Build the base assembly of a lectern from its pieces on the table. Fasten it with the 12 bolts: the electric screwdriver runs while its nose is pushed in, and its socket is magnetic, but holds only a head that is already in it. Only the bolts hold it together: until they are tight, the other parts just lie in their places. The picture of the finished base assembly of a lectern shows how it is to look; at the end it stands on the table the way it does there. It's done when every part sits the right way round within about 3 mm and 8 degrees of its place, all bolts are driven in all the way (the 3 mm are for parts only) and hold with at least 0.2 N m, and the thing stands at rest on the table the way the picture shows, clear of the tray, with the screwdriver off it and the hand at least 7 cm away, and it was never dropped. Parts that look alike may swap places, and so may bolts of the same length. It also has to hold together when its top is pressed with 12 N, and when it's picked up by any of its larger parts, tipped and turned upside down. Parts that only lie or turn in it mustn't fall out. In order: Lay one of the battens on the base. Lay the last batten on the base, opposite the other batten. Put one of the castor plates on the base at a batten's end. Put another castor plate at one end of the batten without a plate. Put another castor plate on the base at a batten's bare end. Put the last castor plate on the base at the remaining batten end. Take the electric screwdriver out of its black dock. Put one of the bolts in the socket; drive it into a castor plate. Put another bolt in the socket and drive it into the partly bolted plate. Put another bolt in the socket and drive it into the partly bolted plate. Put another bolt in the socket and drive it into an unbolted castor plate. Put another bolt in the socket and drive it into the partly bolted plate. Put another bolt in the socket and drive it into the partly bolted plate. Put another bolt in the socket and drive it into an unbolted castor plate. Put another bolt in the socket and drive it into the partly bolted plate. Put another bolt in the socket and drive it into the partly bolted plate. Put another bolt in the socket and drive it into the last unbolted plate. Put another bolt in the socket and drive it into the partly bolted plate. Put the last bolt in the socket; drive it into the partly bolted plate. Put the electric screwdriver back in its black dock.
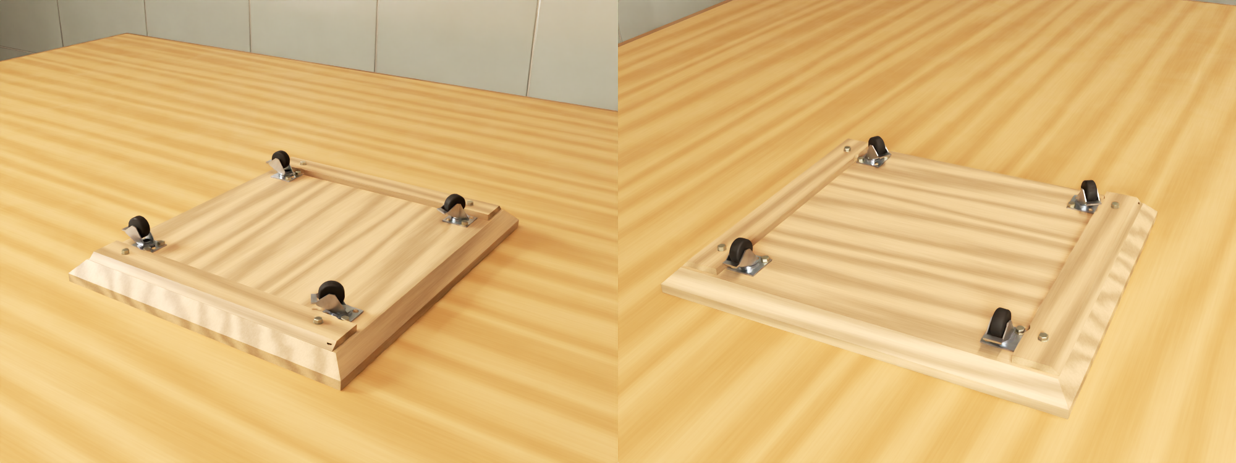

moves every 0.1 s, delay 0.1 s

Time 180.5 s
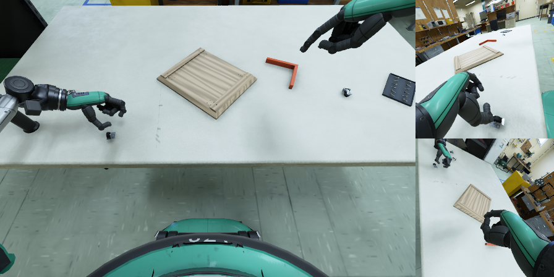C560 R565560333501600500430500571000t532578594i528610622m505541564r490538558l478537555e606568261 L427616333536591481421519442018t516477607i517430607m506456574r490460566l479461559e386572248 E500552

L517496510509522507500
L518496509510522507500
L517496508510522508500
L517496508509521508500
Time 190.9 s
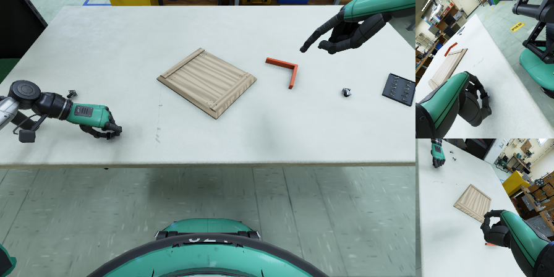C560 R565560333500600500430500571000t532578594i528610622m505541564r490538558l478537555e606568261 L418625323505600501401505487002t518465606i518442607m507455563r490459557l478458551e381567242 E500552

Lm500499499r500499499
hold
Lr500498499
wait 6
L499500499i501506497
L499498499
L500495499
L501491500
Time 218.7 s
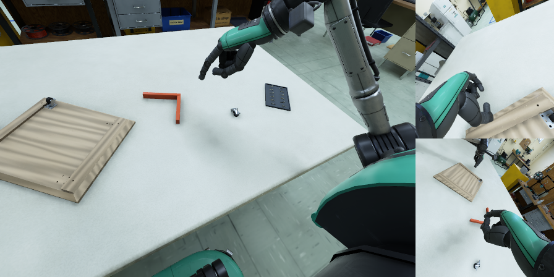C552 R517560341501600501406500533000t532578594i528610622m505541564r490538558l478537555e594563297 L363592335500600500597500475017t517476606i517430608m507456574r490460566l478460559e407565248 E473540

R502509513500502500500 L503476495500504500500
R504514520500503500500 L509470486500513499500
R506517524500504500500 L514469477500521499500e482511473
R506518525500504500500 L517472471500525500500
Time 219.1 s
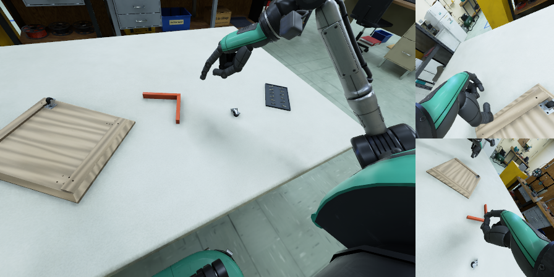C552 R519566349501600500407501537000t532578594i528610622m505541564r490538558l478537555e593564296 L366580330500600501591500459017t517476606i517430608m507456574r490460566l478460559e403567242 E473540

R507518526500504500500 L518476469499526500500
R507518526501504501500 L518477470499526500500
R506518525501504500500 L518477471499526499500
R506518524500503500500 L518477470499527499500
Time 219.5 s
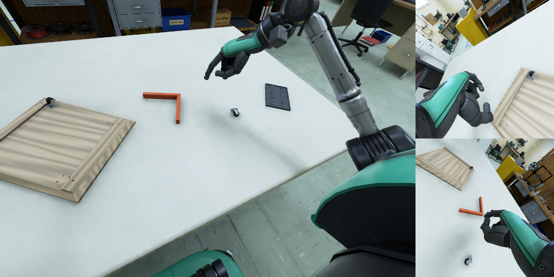C552 R521574360500600500409500542000t532578594i528610622m505541564r490538558l478537555e592565297 L374570317499600500569501428017t517476606i517430608m507456574r490460566l478460559e396571229 E473540

R507517525501503500500 L518476470500527499500
R507517525501504500500 L518476470500526499500
R507518526501504500500 L518477469499526499500e488495481
R507518526500504500500 L518478469499526499500e484488476
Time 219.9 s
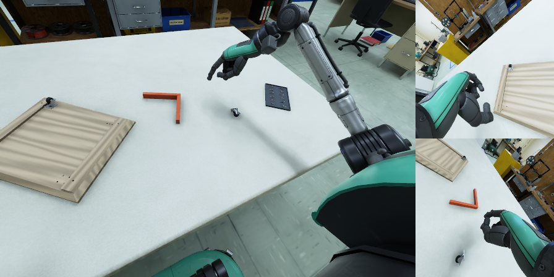C552 R524582371500600500412500547000t532578594i528610622m505541564r490538558l478537555e589567299 L382560304499600501536501407017t517476606i517430608m507456574r490460566l478460559e392570220 E473540

R507518526500504500500 L518478470499526499500e481482473
R506517526501504500500 L518477470500527499500e482479473
R506519525501504500500 L517477471500527499500e484478474
R506518525501504500500 L517477471499526499500e486476475
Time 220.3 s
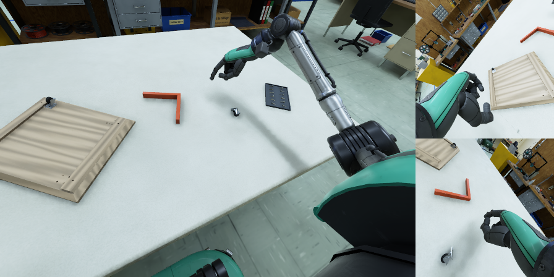C552 R527590383500600499415500552000t532578594i528610622m505541564r490538558l478537555e584567301 L390551291499600501497501400017t517476606i517430608m507456574r490460566l478460559e384562208 E473540

R506517524501504500500 L516478473499524499500e488477478
R505514518501503500500 L513482479500519499500e491480483
R503509512501502500500 L509488486500513498500e494486488
R501503506 L504494493
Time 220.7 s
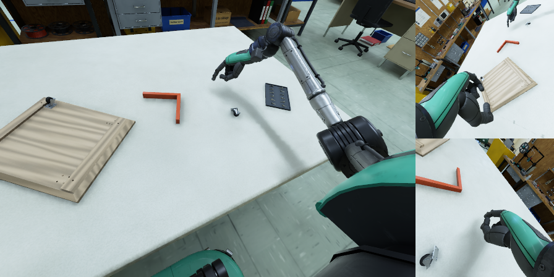C552 R529596391500600500417500556000t532578594i528610622m505541564r490538558l478537555e579567304 L396543282499600500469500405017t517476606i517430608m507456574r490460566l478460559e380554200 E473540

L501498498500502499500
hold
hold
hold
hold
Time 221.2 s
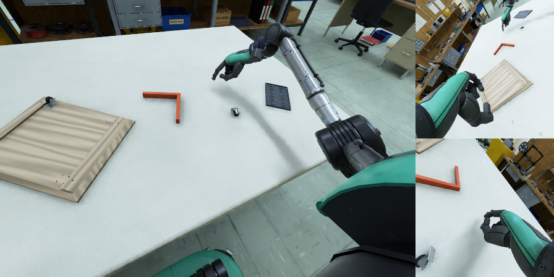C552 R529596391500600500417500556000t532578594i528610622m505541564r490538558l478537555e579567304 L396543281500600500468500405017t517476606i517430608m507456574r490460566l478460559e380553200 E473540

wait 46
R504497502499500500500
R513491506496500499500
R521485508495500497500
R524483509495500497500
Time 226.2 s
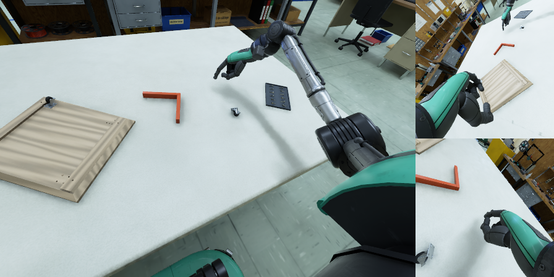C552 R533593393501600497417503556000t532578594i528610622m505541564r490538558l478537555e578563307 L396543281500600500468500405017t517476606i517430608m507456574r490460566l478460559e380553200 E473540

R521486507495500497500 L500500500
R511492504
hold
hold
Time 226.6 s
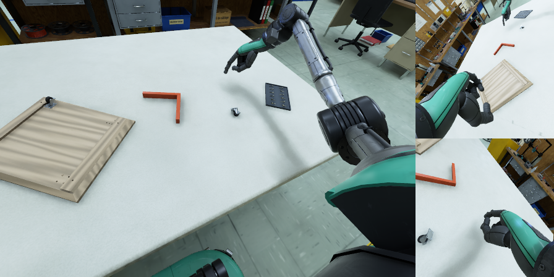C552 R540589395504600491417508555000t532578594i528610622m505541564r490538558l478537555e577559310 L396543281500600500468500405017t517476606i517430608m507456574r490460566l478460559e380553200 E473540

hold
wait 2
R501497500 L501496499
R501489501e496489499 L502489499e501488497
R501479501e492479498 L501480499e503477494
